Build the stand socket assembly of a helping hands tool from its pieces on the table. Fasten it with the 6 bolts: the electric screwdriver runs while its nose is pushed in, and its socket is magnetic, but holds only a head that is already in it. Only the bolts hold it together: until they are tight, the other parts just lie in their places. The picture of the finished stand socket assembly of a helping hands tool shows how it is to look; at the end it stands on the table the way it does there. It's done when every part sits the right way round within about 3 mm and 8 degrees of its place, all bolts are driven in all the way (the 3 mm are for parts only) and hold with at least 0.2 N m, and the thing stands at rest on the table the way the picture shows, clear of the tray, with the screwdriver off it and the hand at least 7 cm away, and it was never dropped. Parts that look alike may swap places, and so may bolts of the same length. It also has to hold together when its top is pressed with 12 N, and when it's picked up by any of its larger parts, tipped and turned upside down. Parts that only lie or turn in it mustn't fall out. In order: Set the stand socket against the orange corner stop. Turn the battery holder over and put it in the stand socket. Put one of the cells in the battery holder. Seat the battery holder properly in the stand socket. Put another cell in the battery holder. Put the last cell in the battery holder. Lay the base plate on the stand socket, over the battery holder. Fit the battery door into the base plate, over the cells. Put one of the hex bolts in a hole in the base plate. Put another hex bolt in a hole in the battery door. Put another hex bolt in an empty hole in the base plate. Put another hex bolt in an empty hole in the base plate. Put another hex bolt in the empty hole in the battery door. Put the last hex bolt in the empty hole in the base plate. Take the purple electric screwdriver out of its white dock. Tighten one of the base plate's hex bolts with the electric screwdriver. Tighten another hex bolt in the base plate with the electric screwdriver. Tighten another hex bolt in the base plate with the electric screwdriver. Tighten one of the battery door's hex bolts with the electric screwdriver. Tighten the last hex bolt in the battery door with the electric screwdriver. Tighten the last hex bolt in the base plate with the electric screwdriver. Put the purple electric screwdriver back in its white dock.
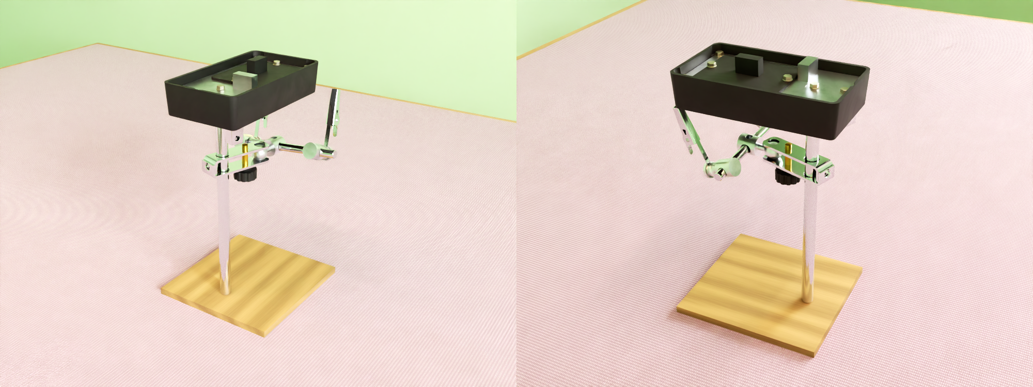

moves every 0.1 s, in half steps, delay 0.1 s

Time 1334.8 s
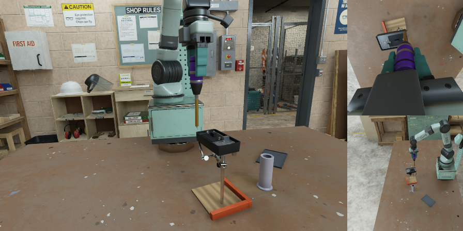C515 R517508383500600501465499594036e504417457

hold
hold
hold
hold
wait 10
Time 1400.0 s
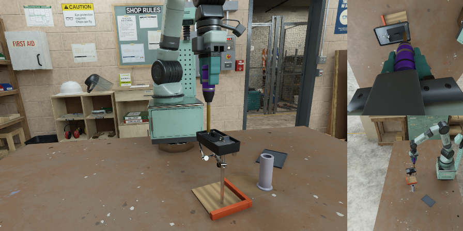C515 R526514383500600500465500594036e508418454

R498520501
hold
R500498500500500500500
hold
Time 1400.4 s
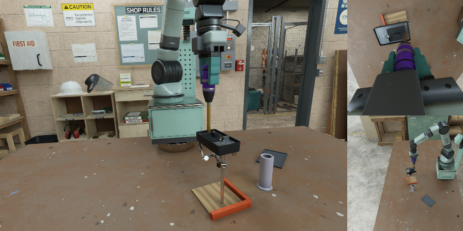C515 R526513383501600501465500594036e508418454

hold
hold
hold
hold
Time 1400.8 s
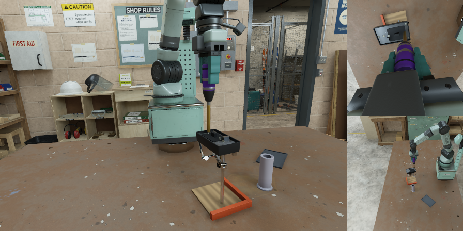C515 R526513383500600501465499594036e508418454

hold
R498502501
hold
hold
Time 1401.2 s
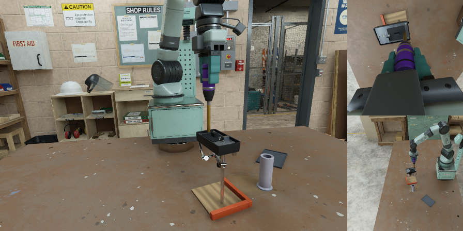C515 R526513384501600500465500594036e508418454

R500502500
hold
hold
hold
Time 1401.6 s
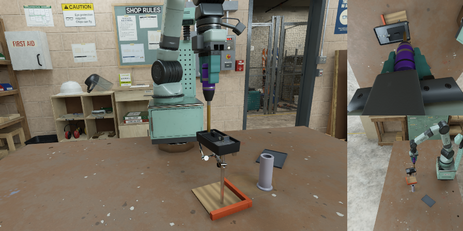C515 R526513383501600500465500594036e508418454

hold
hold
hold
hold
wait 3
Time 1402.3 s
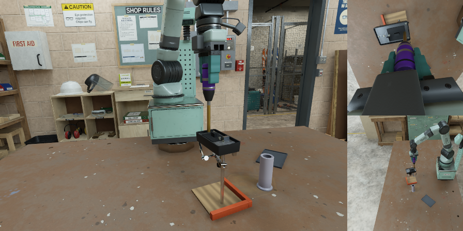C515 R526513383501600500465500594036e508418454

hold
hold
hold
hold
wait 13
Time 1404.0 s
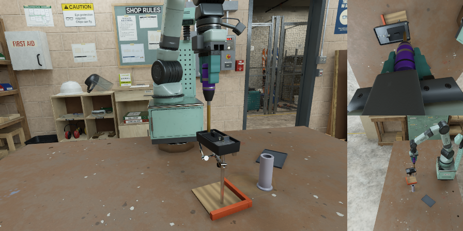C515 R526513383501600500465500594036e508418454

hold
hold
hold
hold
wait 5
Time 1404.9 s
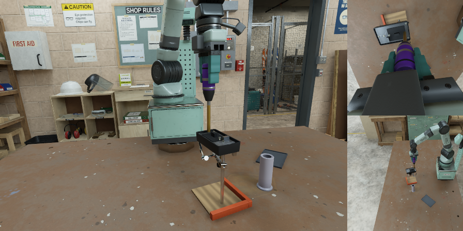C515 R526513383501600500465500594036e508418454

hold
hold
hold
hold
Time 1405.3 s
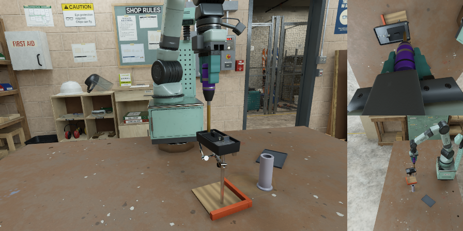C515 R526513383501600500465500594036e508418454

hold
hold
hold
hold
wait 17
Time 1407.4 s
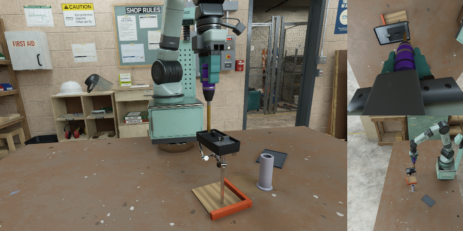C515 R526513383501600500465500594036e508418454

hold
hold
hold
hold
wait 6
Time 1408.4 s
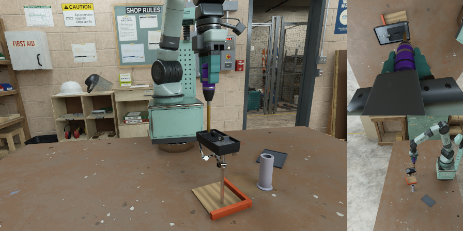C515 R526513383501600500465500594036e508418454

hold
hold
hold
hold
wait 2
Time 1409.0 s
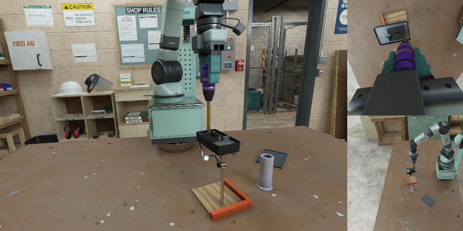C515 R526513383501600500465500594036e508418454

hold
hold
hold
hold
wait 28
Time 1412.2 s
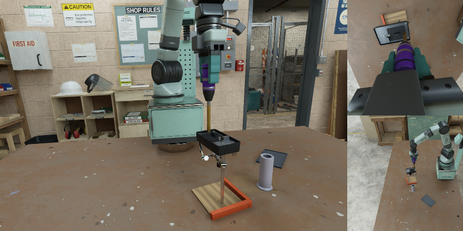C515 R526513383501600500465500594036e508418454

hold
hold
hold
hold
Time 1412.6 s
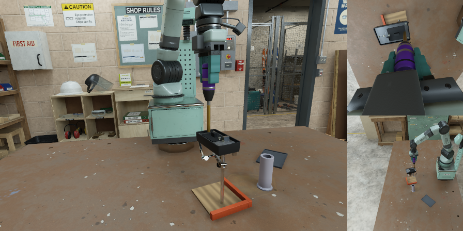C515 R526513383501600500465500594036e508418454

hold
hold
hold
hold
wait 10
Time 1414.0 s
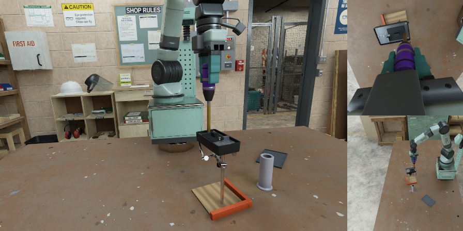C515 R526513383501600500465500594036e508418454

hold
hold
hold
hold
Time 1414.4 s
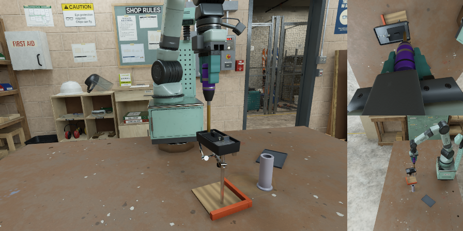C515 R526513383501600500465500594036e508418454

hold
hold
hold
hold
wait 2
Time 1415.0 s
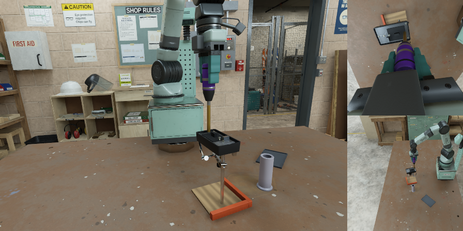C515 R526513383501600500465500594036e508418454

hold
hold
hold
hold
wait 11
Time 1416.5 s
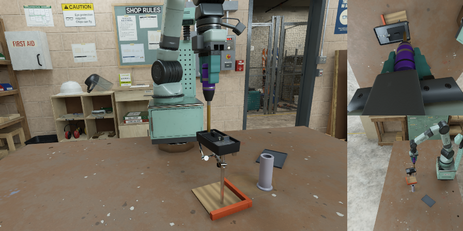C515 R526513383501600500465500594036e508418454

hold
hold
hold
hold
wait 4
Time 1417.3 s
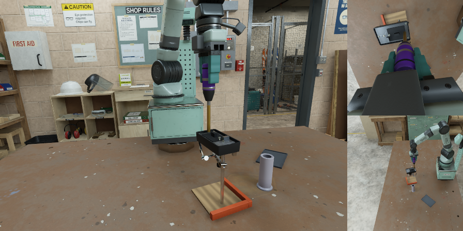C515 R526513383501600500465500594036e508418454

hold
hold
hold
hold
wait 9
